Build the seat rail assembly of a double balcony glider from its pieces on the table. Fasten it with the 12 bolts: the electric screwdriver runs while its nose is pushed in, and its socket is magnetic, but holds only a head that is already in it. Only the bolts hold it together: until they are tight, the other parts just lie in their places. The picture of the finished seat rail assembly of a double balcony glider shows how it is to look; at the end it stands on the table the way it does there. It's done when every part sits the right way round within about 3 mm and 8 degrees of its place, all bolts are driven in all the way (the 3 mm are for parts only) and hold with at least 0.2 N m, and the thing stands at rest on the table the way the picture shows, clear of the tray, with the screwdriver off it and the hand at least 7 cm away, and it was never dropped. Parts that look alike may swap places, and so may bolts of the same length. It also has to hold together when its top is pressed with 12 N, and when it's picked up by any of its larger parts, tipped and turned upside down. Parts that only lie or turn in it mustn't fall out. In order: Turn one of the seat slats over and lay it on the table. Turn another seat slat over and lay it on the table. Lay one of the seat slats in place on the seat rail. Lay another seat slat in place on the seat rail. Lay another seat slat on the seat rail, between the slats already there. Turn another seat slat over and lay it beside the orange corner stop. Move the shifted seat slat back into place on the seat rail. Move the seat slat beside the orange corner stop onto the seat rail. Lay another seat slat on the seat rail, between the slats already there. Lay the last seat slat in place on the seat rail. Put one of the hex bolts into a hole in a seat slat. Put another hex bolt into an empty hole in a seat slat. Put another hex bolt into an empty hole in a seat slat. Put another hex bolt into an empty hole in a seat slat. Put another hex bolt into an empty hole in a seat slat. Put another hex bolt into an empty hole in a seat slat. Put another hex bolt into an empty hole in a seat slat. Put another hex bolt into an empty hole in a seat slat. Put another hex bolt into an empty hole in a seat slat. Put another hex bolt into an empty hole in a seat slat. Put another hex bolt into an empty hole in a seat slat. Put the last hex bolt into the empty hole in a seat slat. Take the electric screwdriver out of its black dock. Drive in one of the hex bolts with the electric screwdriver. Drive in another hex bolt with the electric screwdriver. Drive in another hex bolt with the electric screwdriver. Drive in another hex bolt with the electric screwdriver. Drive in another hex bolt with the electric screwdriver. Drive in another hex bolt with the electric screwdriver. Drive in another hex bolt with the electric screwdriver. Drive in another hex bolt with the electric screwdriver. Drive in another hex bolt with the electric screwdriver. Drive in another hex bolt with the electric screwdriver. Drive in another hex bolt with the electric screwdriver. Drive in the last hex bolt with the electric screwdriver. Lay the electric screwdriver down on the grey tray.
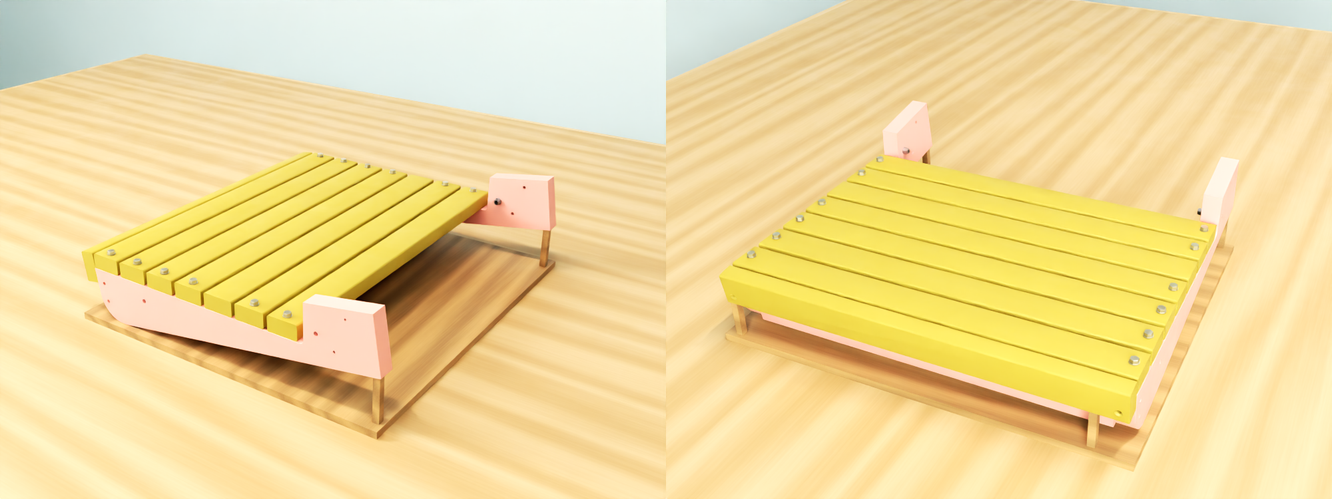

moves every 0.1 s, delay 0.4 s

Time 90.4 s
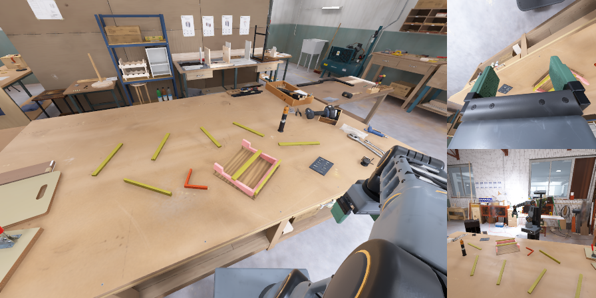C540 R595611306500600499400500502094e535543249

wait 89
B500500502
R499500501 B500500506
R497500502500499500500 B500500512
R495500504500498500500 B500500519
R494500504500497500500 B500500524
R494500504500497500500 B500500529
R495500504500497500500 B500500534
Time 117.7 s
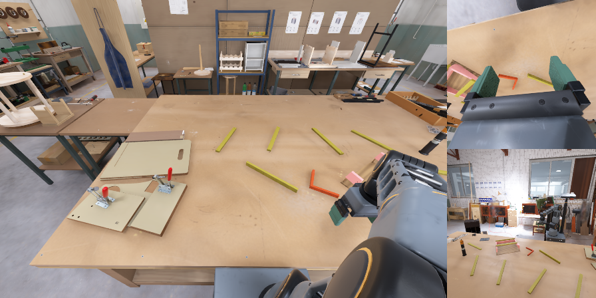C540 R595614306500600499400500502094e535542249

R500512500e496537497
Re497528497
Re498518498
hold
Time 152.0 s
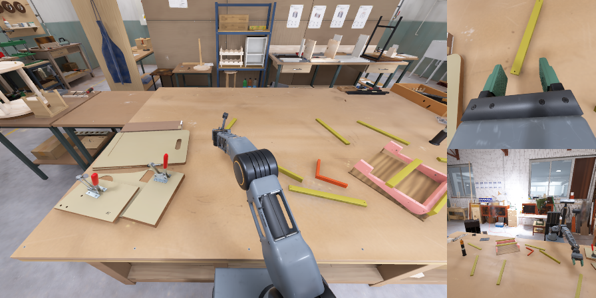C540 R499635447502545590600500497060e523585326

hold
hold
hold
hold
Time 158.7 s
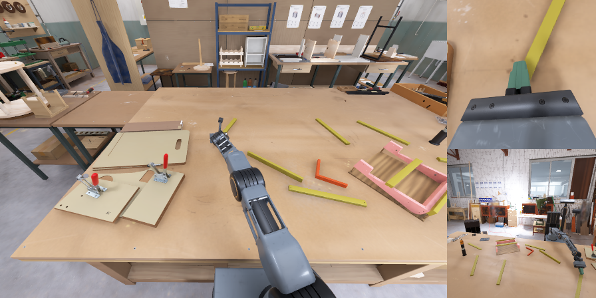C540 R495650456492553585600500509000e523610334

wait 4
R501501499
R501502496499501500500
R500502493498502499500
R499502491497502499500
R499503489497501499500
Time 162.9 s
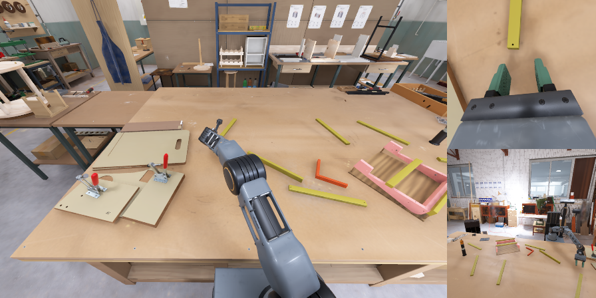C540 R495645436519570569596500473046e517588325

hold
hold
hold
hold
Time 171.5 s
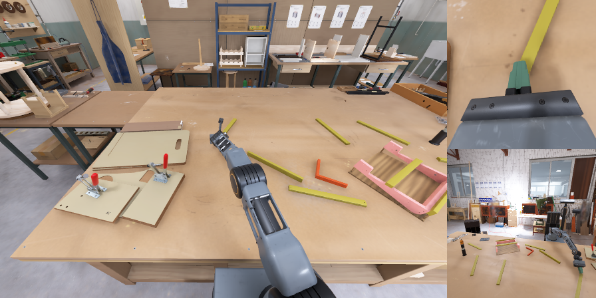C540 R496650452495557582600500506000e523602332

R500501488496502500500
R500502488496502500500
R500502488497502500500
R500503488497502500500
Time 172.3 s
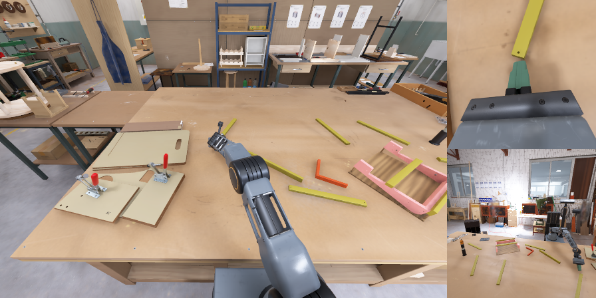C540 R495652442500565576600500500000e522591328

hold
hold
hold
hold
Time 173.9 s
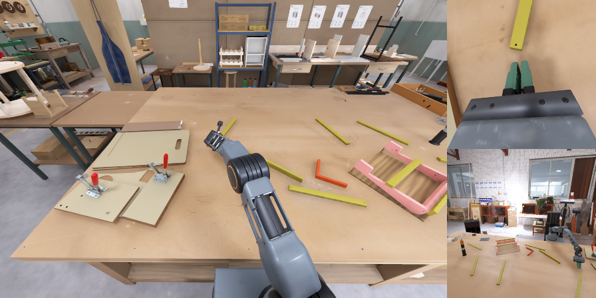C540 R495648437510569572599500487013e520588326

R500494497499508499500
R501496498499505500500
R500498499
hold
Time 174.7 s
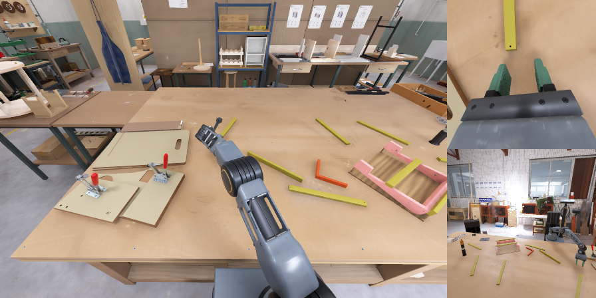C540 R495643435525571566594499466045e516590326

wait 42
R501501504501500500500
R502502511503498500500
R502503521506494499500
R501503529511490498500
R500503532515488497500
R500503532516486498500
R500507530515486498500
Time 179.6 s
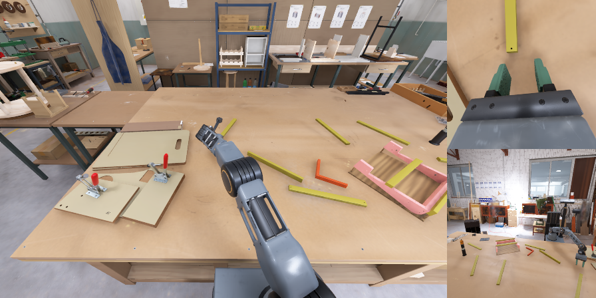C540 R496644438523569569595500468045e517594328

R500512525513488498500
R500515517509492499500
R500514508505496500500
R500512503
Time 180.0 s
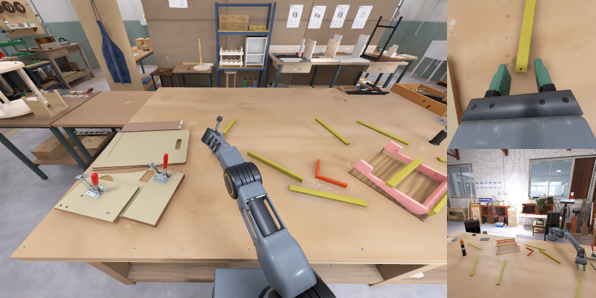C540 R496645452511552585599501486045e520605332

R501509500
R505505498
R509501496
R513500495
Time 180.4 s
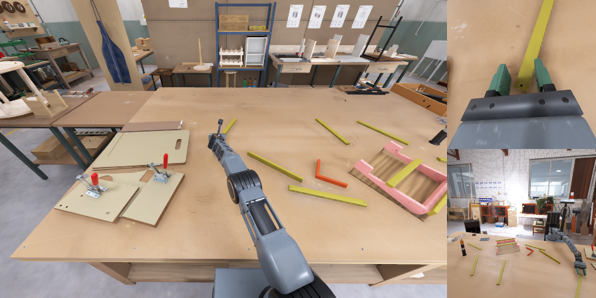C540 R496651458504543590600500496045e521613333

R514500494
R515501493
R515500494
R516500495
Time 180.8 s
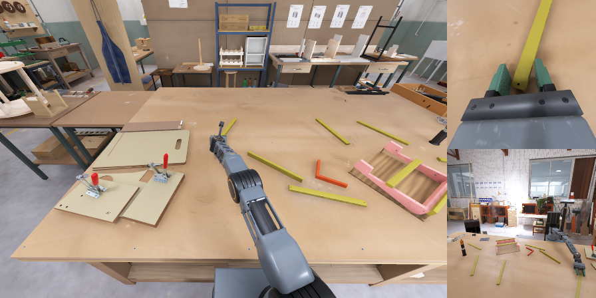C540 R499653457503542591600501496046e522608333

R515500495
R515501495
R515501496
R516501497
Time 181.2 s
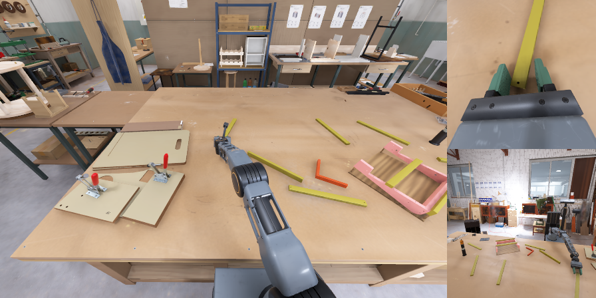C540 R505653454503542591600501496046e525600332

R516500498
R516500498
R517500497
R517500497
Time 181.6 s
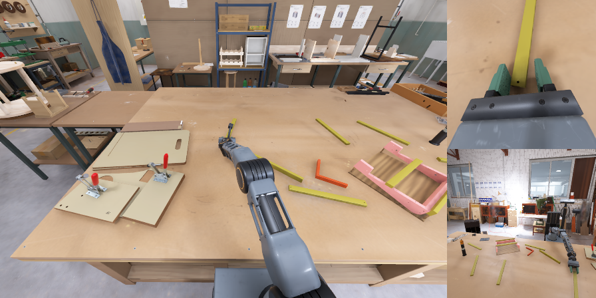C540 R510653452503542591600501496045e528597332

R515500497500500499500
R512500498498501499500
R506501498495501500500
R502501498493500500500
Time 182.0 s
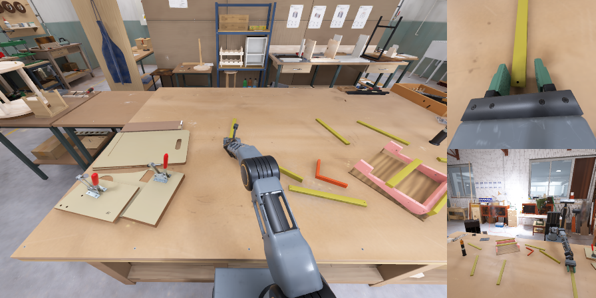C540 R518653451503542591600501496045e532593331

R500501498492500500500
R499501499492500500500
R497501499493499500500
R497501499493499500500
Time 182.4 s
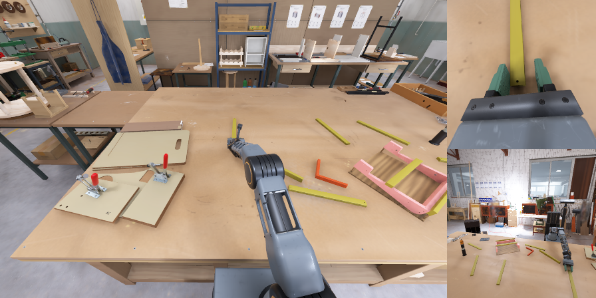C540 R522653450504545589600500495045e533591331

R497501499494500501500
R498501499496500501500
R499500499
hold
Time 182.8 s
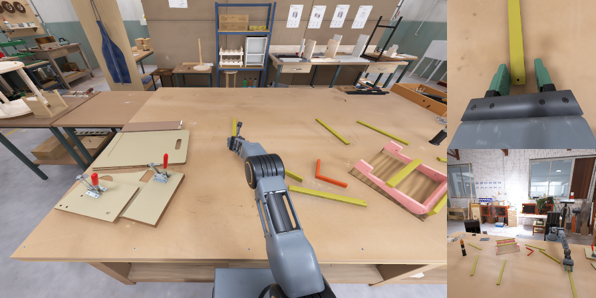C540 R522653449504555583600500496045e533591331

hold
hold
hold
hold
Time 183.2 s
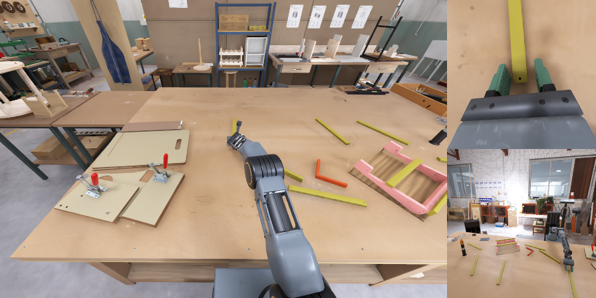C540 R521654449503560580600500496045e533592331

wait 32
R500500500500500500497
hold
hold
R500500500500500500497
hold
R500500500500500500497
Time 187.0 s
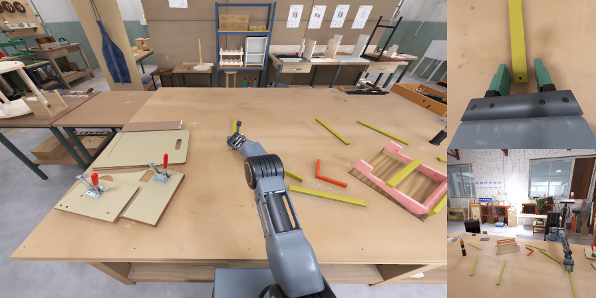C540 R521654449503560580600500496045e533592331

hold
R500500500500500500497
hold
R500500500500500500497
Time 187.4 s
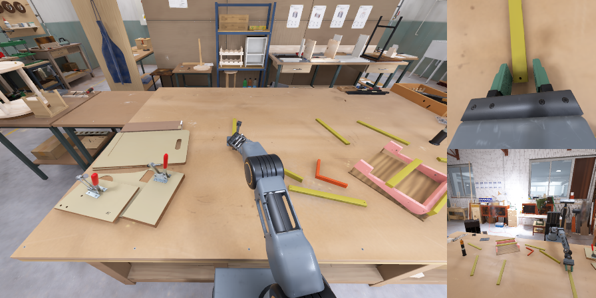C540 R521654449503560580600500496037e533592331

hold
R500500500500500500497
hold
R500500500500500500497
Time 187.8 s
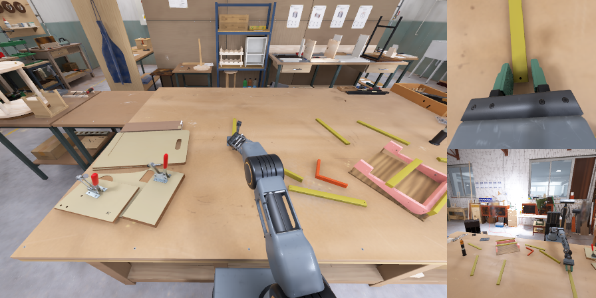C540 R521654449503560580600500496031e533592331

hold
R500500500500499500497
hold
R501500500500500500497
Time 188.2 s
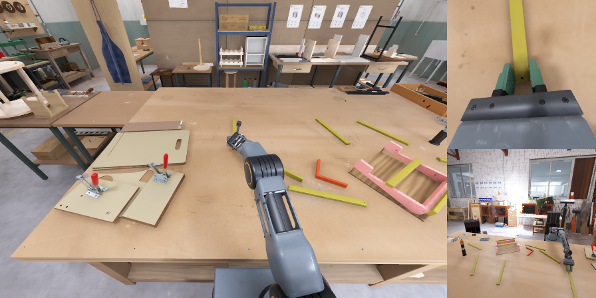C540 R521654449503560580600500496027e533592331

R500499500
R500495499
R499488497500500500497
R499479495
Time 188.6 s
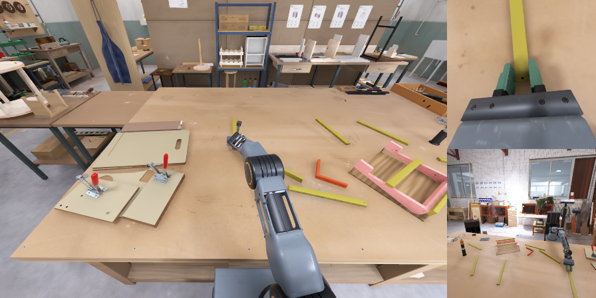C540 R521654449503560580600500496026e533592331

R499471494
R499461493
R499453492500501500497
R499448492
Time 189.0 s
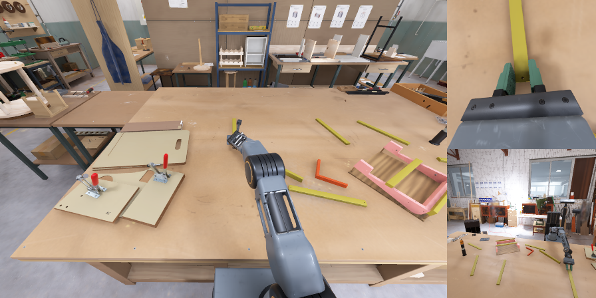C540 R521650448503560580600500496026e533590331

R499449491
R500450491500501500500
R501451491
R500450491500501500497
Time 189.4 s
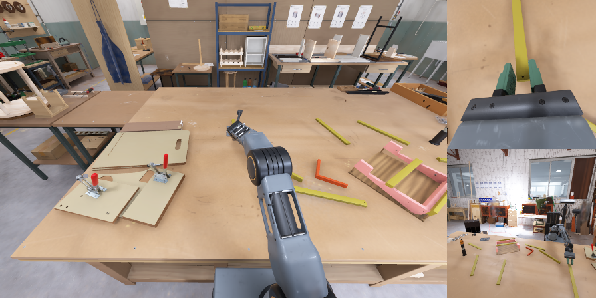C540 R521632445504560580600500495027e534580326

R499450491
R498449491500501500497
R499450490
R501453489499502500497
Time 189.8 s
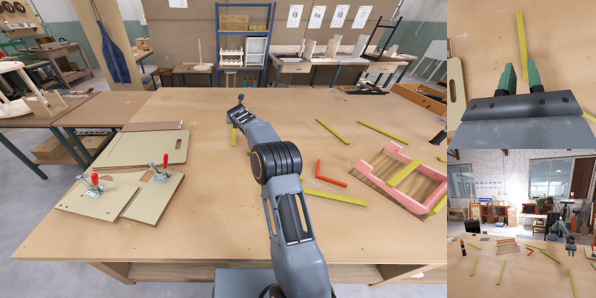C540 R521607441505560580600500494020e534569318

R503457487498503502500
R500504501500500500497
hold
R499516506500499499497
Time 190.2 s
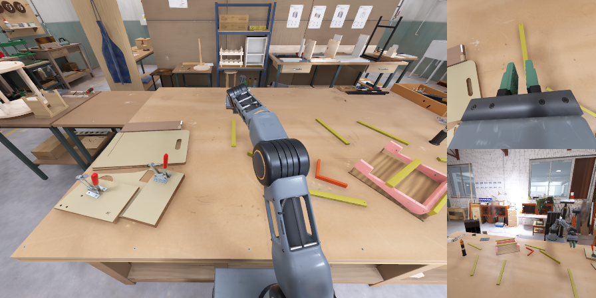C540 R520586436507560579600500492014e534565314

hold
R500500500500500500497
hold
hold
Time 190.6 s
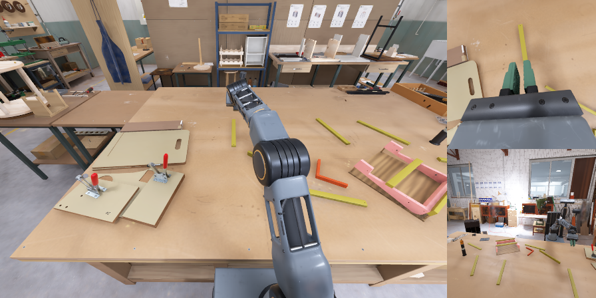C540 R520587436506560579600500492006e534565314

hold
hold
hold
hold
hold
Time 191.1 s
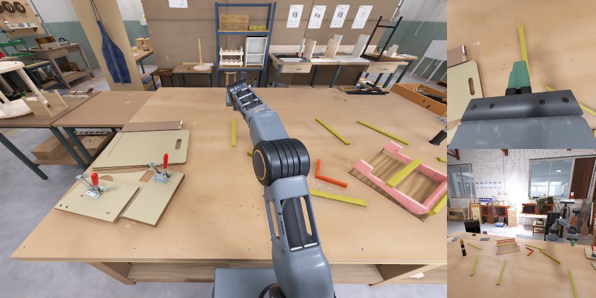C540 R520587437506560579600500492000e534565314

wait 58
R500500500500500500508
R500502499
R500506499499500500540
R500513500498500500540
R499522501497500500540
R499531501497499500540
R498537501497499501537
R499541501497500501500
R500543501497500500500
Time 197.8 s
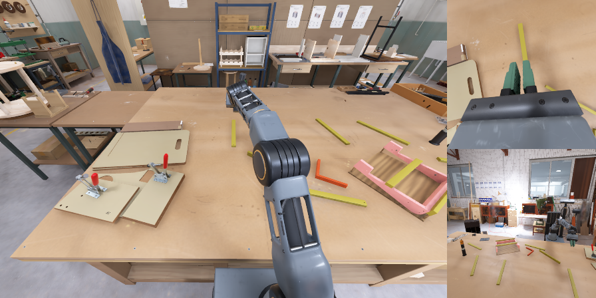C540 R520591437506562578600500492018e534565315

R499544501497499500500
R499544501497499500500
R499544500497500500500
R499542500497500500500
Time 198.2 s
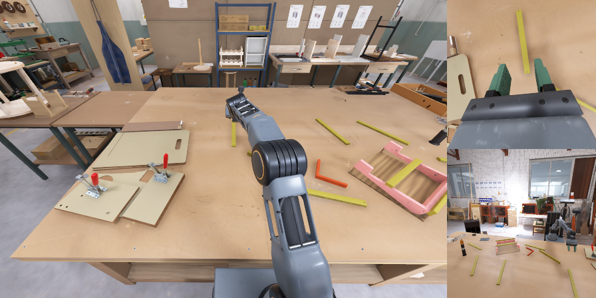C540 R520608437505566575600500493054e534568317

R499537500
R500530499498500500500
R500520498
R499512499
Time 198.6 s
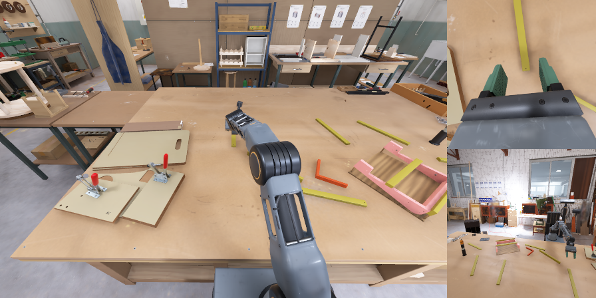C540 R519627437505569572600500493060e533573321

R499505499
R500502500
hold
R500500500
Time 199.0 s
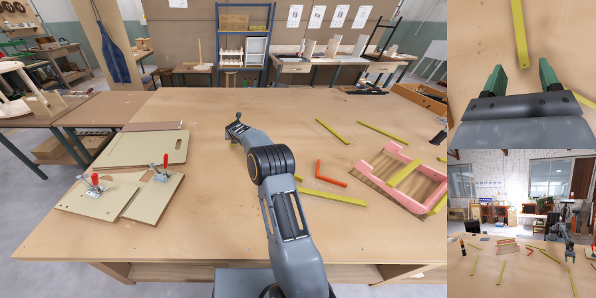C540 R519638437505571571600500494060e533576323

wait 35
R501502501
R502505503500500501497
R502511506
R502516509
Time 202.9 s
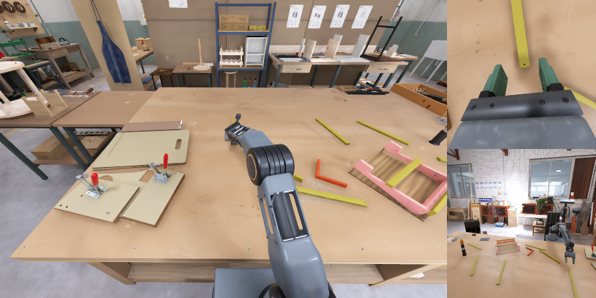C540 R519639437505571571600500494060e533576323

R501520512500499500497
R501522512500499500497
R501521510
R501516507500500500497
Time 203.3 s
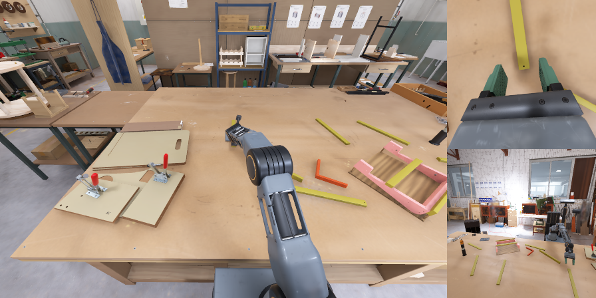C540 R519644439504571571600501494057e533580325

R500510504
R500506503501500500497
hold
hold
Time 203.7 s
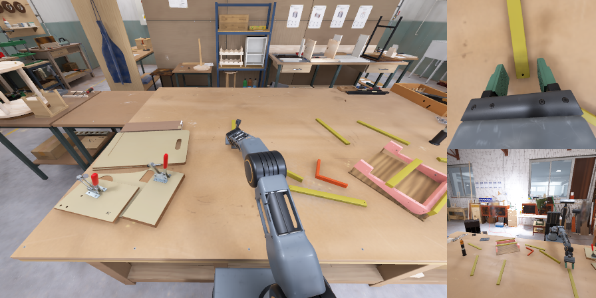C540 R520652444504571570600501494051e533588330

hold
hold
hold
R500500500500500500503
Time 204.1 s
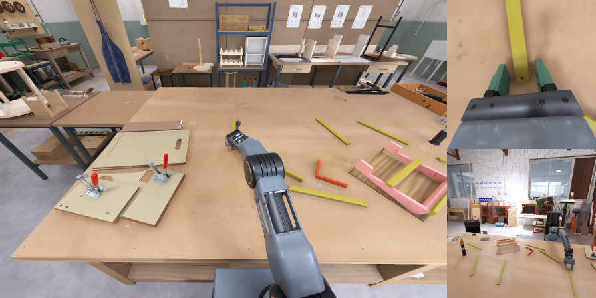C540 R520654444504570571600501494048e533590330

hold
hold
hold
R500500500500500500497
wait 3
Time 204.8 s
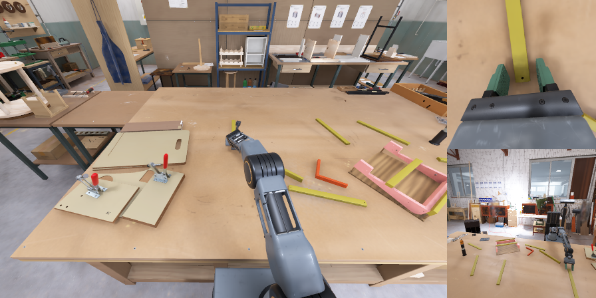C540 R520654444504570571600501494051e533590330

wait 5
R500500500500500500503
hold
hold
hold
R500500500500500500497
hold
hold
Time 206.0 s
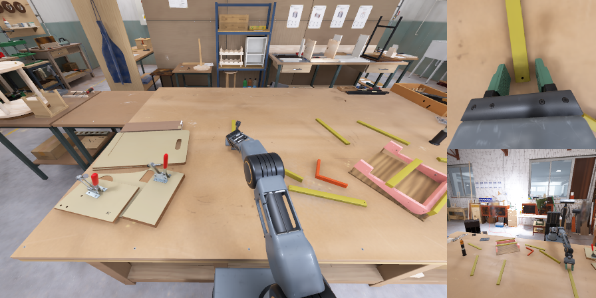C540 R520654444504570571600501494048e532590330

hold
hold
hold
hold
hold
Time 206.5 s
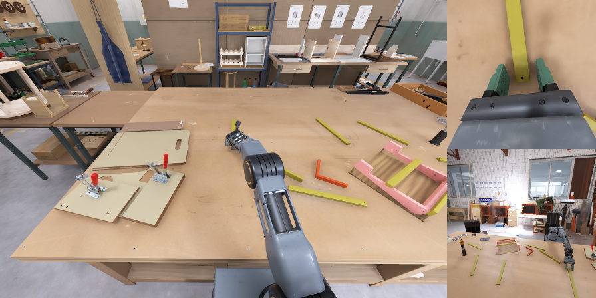C540 R520654444504570571600501494047e532590330

hold
R500499500500500500503
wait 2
R500500500500500500497
hold
R500500500500500500497
hold
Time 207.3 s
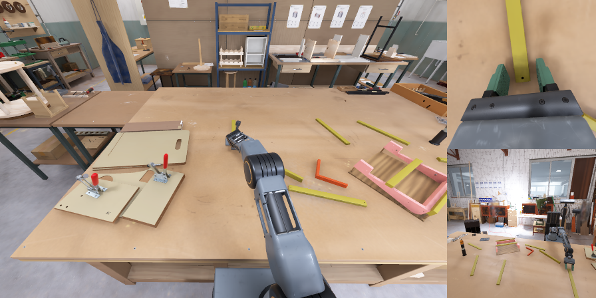C540 R520654444504570571600501494050e532590330

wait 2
R500500500500500500496
hold
R500500500500500500496
hold
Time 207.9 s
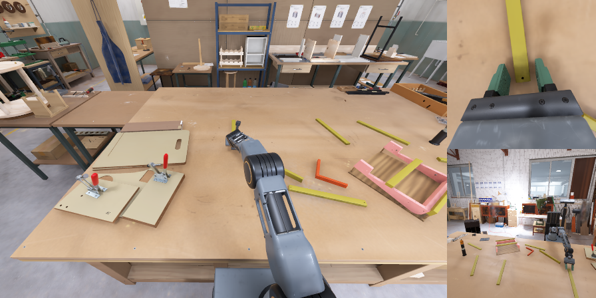C540 R520654444504570571600501494047e532590330

R500500500500500500496
hold
R500500500500500500496
hold
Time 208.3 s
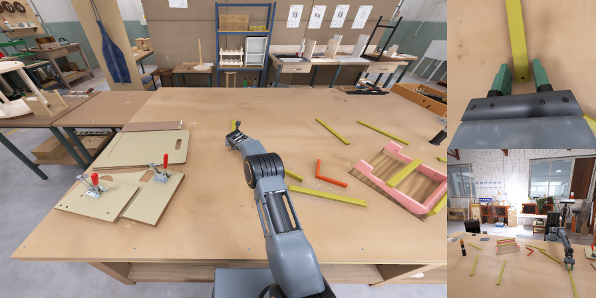C540 R520654444504570571600501494039e532590330

R500500500500500500496
hold
R500500499500500500496
hold
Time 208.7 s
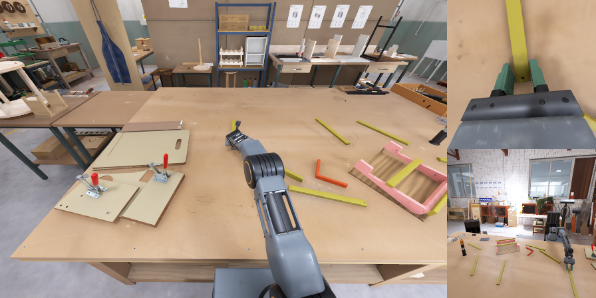C540 R520654444504570571600500494031e532590330

R500500500
hold
R500500500500500500496
hold
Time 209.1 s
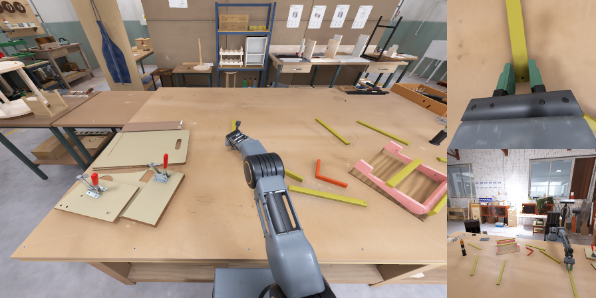C540 R520654444504570571600500494026e532590330

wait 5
R500499500
R500497500
R500491499
R500484499
R501474496501500500500
R501466494
R501458492502500500500
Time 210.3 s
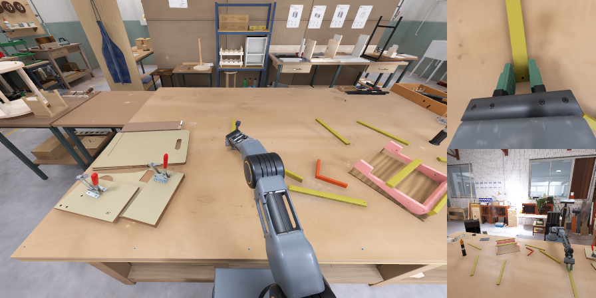C540 R520654444504571571600500494026e532589330

R500453492
R500448491502500500500
R499448490
R499449491502500499500
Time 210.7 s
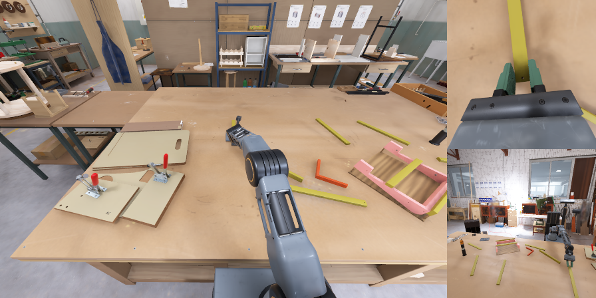C540 R520643443504570571600501494026e533583327

R499449491
R500449491502501500500
R501449492502500500500
R500450492502500500500
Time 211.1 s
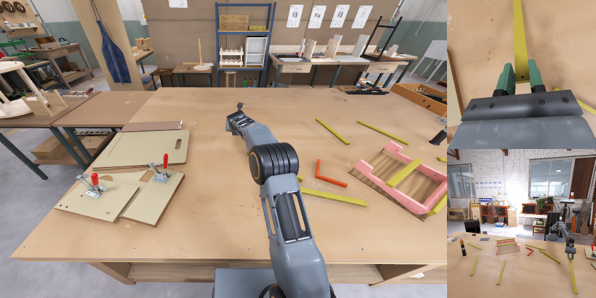C540 R520622439504569573600501494026e534572320

R500450490
R502454488501502501500
R506459486500503502500
R511470481497506505500
